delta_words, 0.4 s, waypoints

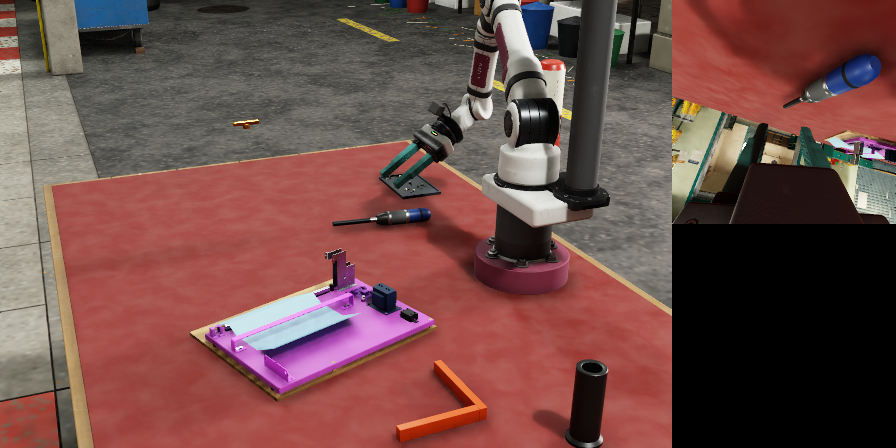R 111 604 1702, -77 52 -37, 53 19 -83, 38. Camera 1456, -1 38 92, 100 2 0

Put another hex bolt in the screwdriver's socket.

R right 1 down 3 away 47 tipaway 15 ccw 24 tipleft 1 close 6
